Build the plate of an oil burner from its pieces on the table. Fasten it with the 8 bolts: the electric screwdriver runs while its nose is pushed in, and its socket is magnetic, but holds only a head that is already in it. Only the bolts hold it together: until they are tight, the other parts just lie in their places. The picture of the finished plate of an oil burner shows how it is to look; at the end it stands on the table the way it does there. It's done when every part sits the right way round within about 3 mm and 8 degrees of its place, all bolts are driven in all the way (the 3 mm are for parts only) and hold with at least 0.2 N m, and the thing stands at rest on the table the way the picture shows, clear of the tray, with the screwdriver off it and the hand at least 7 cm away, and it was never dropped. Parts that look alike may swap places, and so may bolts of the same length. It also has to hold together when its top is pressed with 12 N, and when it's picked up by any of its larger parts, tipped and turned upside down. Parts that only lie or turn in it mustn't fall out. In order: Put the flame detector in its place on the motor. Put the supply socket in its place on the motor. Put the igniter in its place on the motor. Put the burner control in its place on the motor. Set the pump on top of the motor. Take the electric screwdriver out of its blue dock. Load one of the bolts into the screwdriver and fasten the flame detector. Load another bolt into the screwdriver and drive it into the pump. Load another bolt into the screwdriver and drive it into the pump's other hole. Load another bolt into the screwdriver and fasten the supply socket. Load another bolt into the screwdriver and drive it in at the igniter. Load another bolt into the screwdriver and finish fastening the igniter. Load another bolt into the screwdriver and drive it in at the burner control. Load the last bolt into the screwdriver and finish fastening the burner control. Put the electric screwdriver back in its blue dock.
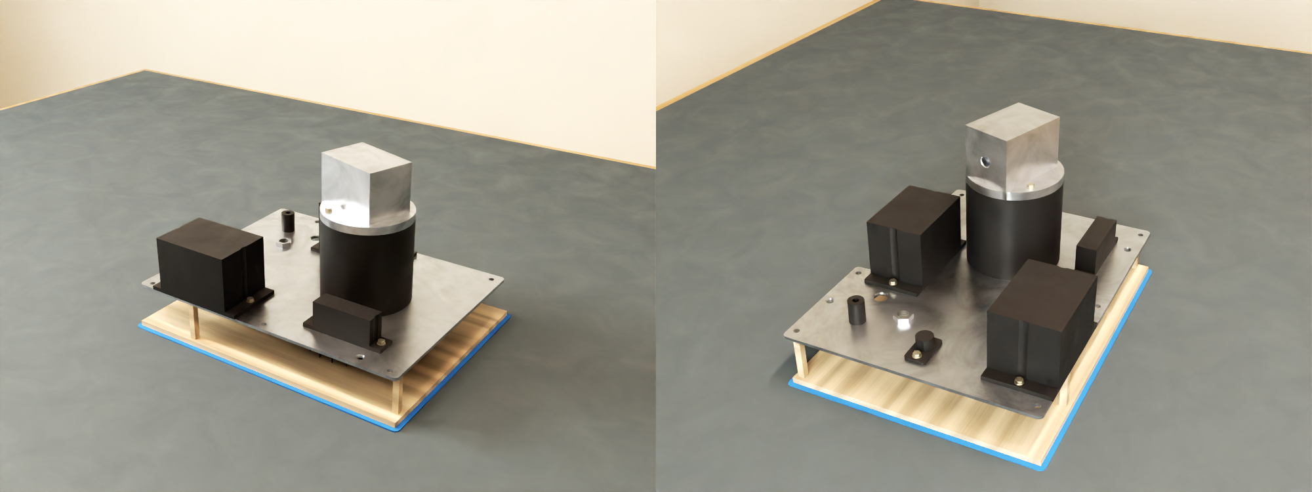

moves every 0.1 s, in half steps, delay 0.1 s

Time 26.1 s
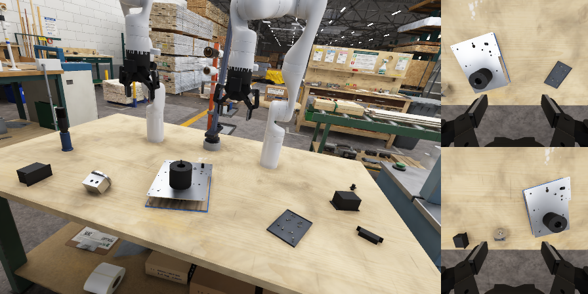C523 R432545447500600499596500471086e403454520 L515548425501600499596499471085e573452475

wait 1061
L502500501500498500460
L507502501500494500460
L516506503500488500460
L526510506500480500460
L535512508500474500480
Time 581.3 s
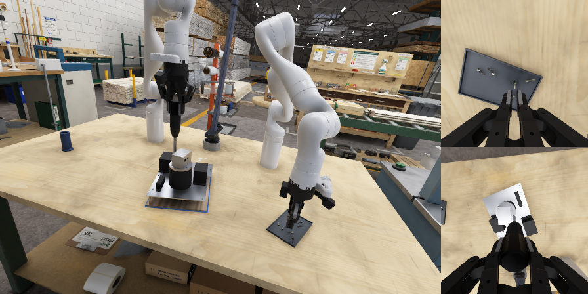C523 R466548429501600501407501537034e434462502 L566616382499600500463499407008e538483432

hold
hold
hold
hold
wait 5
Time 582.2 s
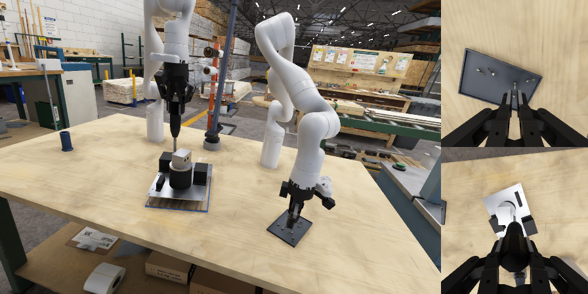C523 R466548429501600501407501537034e434462502 L566616382499600500463499407008e538483432

hold
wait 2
R503498500 L500504500500504500500
R504500498 L500508500500510500500
R505500497 L500512500498516499500
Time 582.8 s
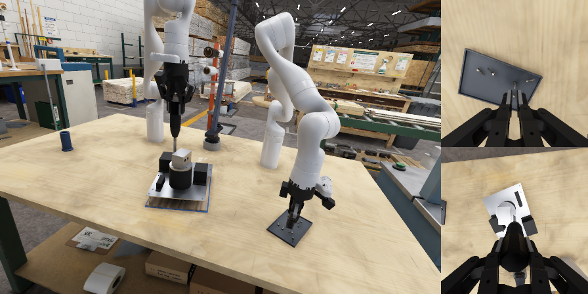C523 R466548429502600501407501537034e434462501 L566617382499600500461499408008e539483432

R504500498 L500516500497516500500
R503498500 L499518502499512502500
L502516501500508500500
R500500500 L498514499e492510494
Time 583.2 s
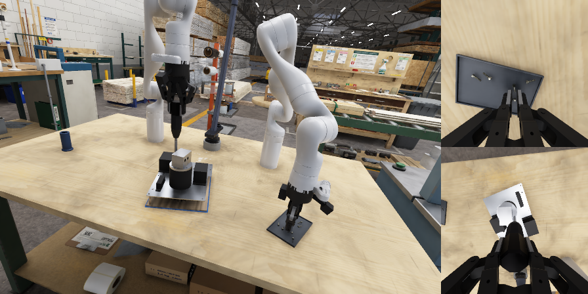C523 R467548429501600501407501537034e435462501 L566621382499600499452499412008e540484430

L498512499
R500502500 L500508500
L500504500
hold
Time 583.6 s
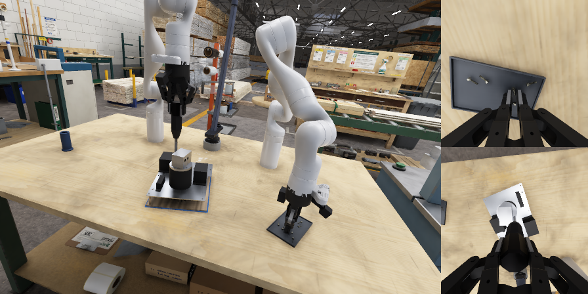C523 R467549429501600501407501537034e435462501 L566622382499600499451499413008e539485429

L500504500500500500495
R497498500
R498498499
R500498497 L500498500
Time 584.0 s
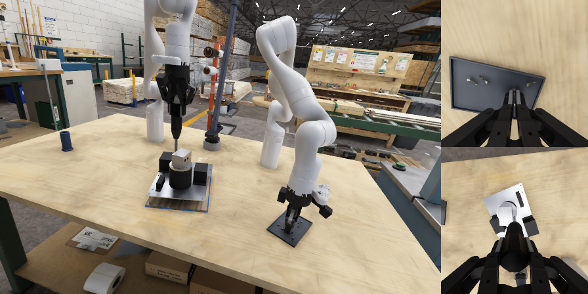C523 R466549429502600501407501537034e435462501 L566622382499600499451499413002e539485429

R503498497
R504498498500500503500 L500504500
R504498501
R501498506
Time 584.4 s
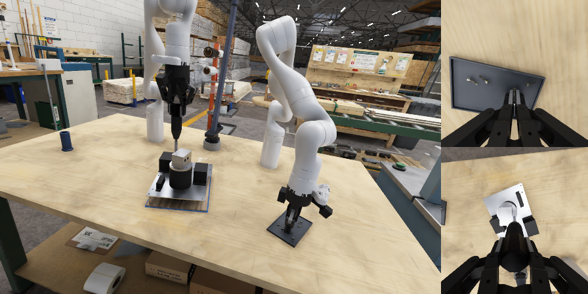C523 R467549428501600501407500537034e436463500 L566622382499600499451499413002e539485429

R496498505
R497498500
R498500499
R498502499
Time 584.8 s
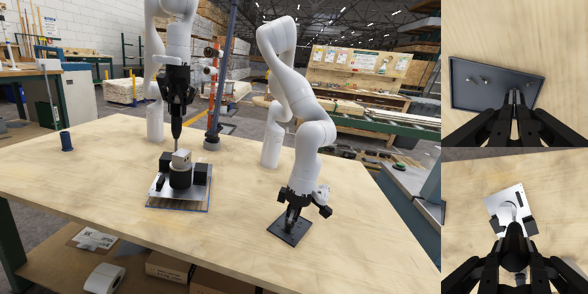C523 R467549429501600501407501537034e435462501 L566622382499600499451499413002e539485429

hold
hold
R500498500
hold
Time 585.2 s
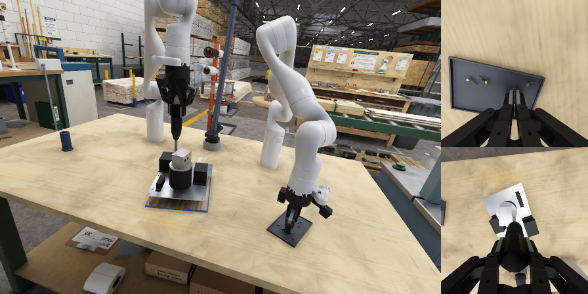C523 R467550429501600501407501537034e435463501 L566622382499600499451499413002e539485429

hold
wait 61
L500502503
R500502500 L500492503
R500508500 L500480503500502500500
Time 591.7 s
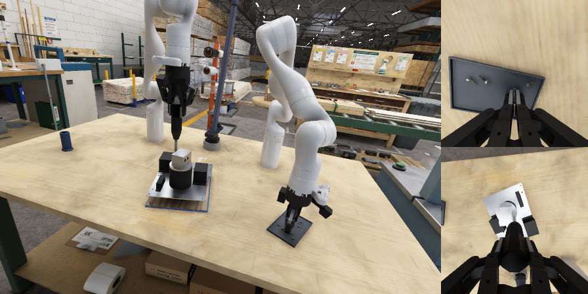C523 R467550429501600501407501537034e435463501 L566622382499600499451499413002e539485430

R499512502 L497472500500510503500
R499512502 L493474505502518504500
R499512502 L491480505502528507500
R499514502 L488488508502534510500
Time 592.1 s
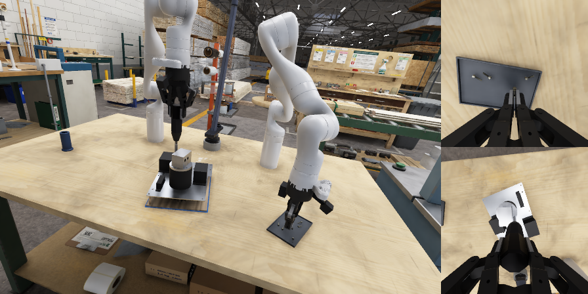C523 R467552429501600501407501537034e435462501 L565617383497600500443498418002e542481432

L491492508501536511500
R499512502 L490494510500536510500
L490496510500536510500
L487496510498536512500
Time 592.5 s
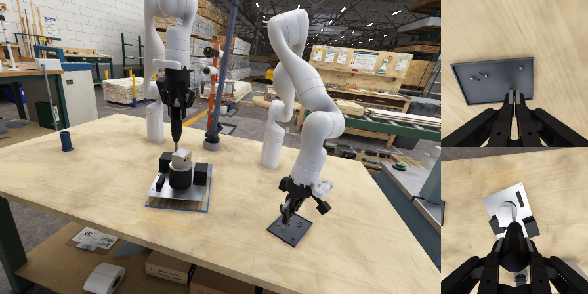C523 R467552429501600501407501537034e435462501 L562615385490599502423493437002e550478432

L491496508498534512500
L487496510498534512500
R497512500 L488496508497536513500
L488494508497536513500
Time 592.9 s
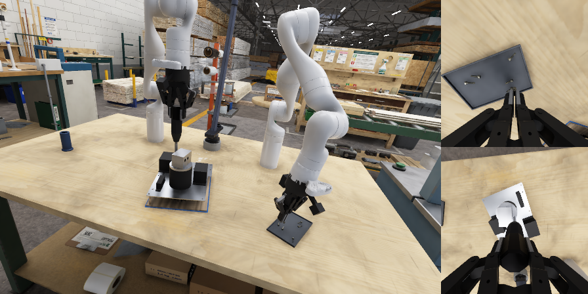C523 R467552429501600501407501537034e435462501 L560615386482598505410486460002e557476432

R499512502 L491494508496534512500
R499512502 L490494510496534512500
L491496511496534512500
L488498508494534513500
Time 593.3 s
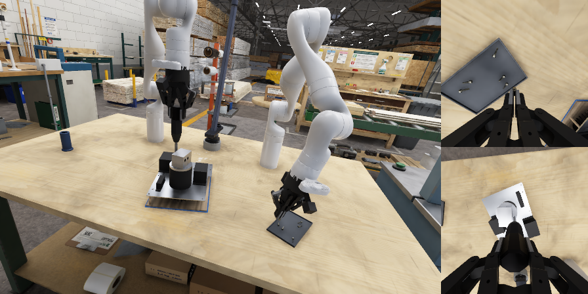C523 R467552429501600501407501537034e435462501 L557614388475597508404477485002e564475432

L488496508493534515500
R499512502 L488496511493534515500e525500497
L490496510492534514500
L488496508492534514500
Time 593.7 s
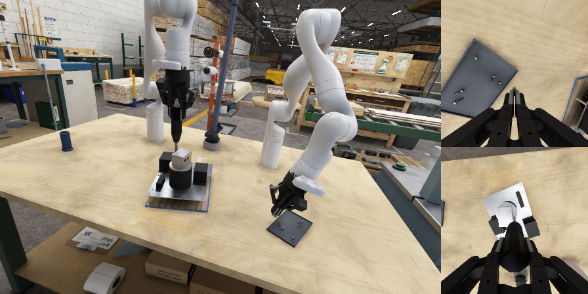C523 R467552429501600501407501537034e435462501 L554613390468594510406467512002e570475431

L490496510492534514500
R499512502 L490496510492534514500
L490496510490532512500
L488496508489532514500
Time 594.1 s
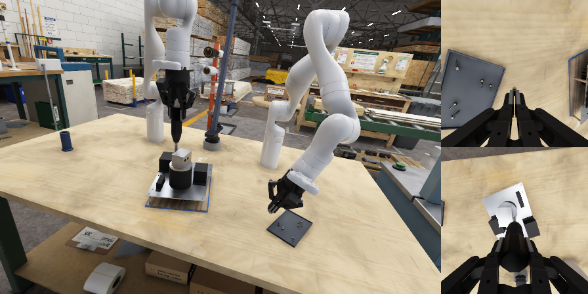C523 R467553429501600501407501537034e435462501 L552612392462592512416460538002e576475431

R499512502 L490496510487532516500
L491496508487532516500
L490496510487532516500
L490496510487532516500
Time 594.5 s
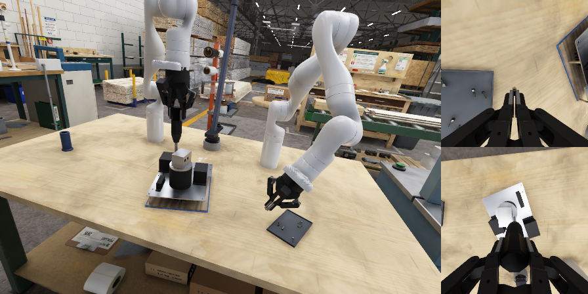C523 R467553429501600501407501537034e435462501 L549611394456588514433457561002e583476430

L490496510487530516500
L487496510487530516500
R499512502 L490496510486530514500
L490496510485530516500
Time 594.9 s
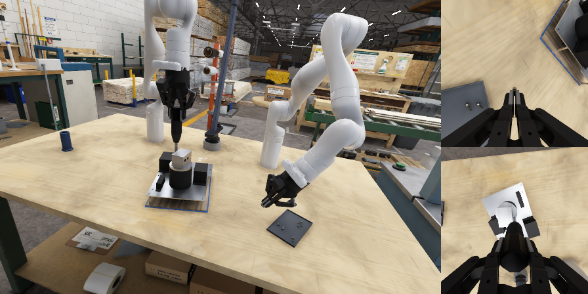C523 R467553429501600501407501537034e435462501 L547610396450585517455458578002e590477430

L488496508483530517500
R499512502 L490496510483530517500
L490496510483530515500
L490496510483528515500
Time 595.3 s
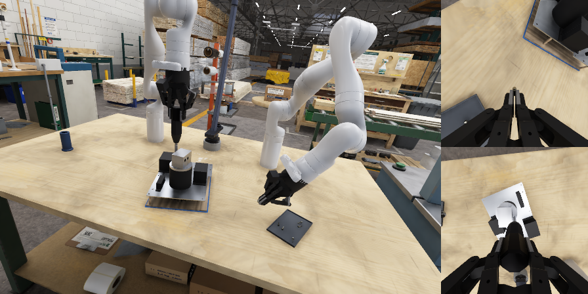C523 R467553429501600500407501537034e435462501 L544609398444581518479465591002e597479429

R499512502 L487496510483528517500
L490496510481528518500
L487496510481528518500
L490496510482526516500
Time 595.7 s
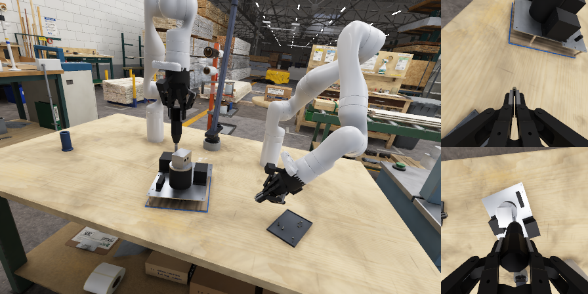C523 R467553429501600500407501537034e435462501 L541608401438576520503477597002e605483429

L491496508482524516500
L491496508483522515500
L491498508486518511500
L493498505488514511500
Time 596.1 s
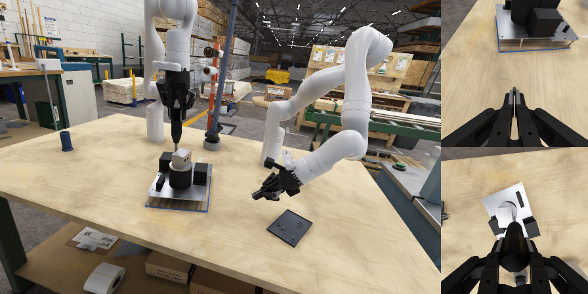C523 R467553429501600500407501536034e435462501 L539607403434572521523492597002e611485429

R497506500 L497498503494510508500
R497502500 L499498502495506503500
R498500499
R500500500
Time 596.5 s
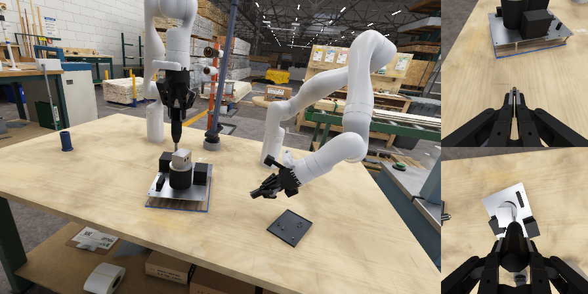C523 R467553429501600501407501537034e435463501 L538606403432570522529498596002e613487429

hold
R499500502
hold
hold
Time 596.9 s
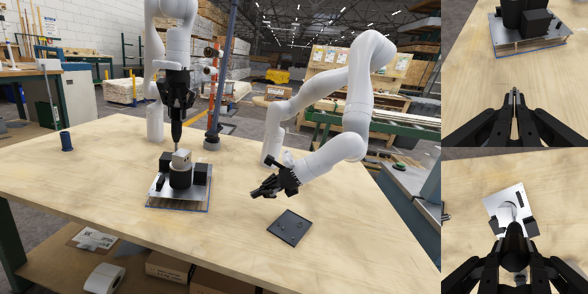C523 R467553429501600501407501537034e435463501 L539606403432570522529498596002e613487429

hold
hold
hold
hold
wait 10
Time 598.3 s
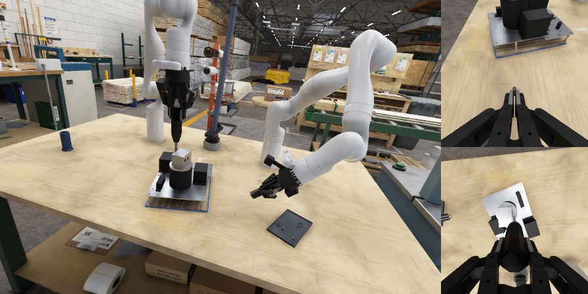C523 R467553429501600501407501537034e435462501 L539606403432570522529498596002e613487429

hold
hold
hold
hold
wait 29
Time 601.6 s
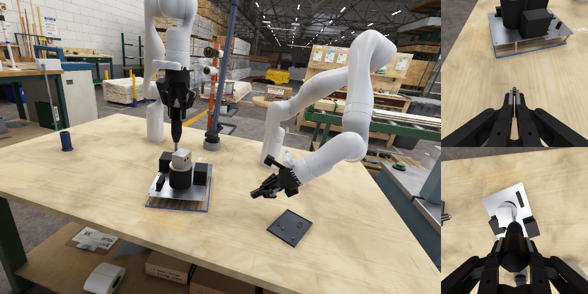C523 R467553429501600501407501537034e435462501 L539606403432570522529498596002e613487429

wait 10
R500490500
R498476499
R493448502
R489424504500500500500
R489422504498500496500
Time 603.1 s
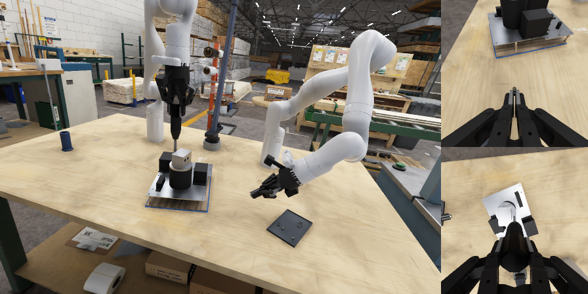C523 R466546429501600501407500537034e435462501 L539606403432570522529498596002e613487429

R490430502496500492500
R503452500496500486500
R517474495495500483500
R537504486495500481500
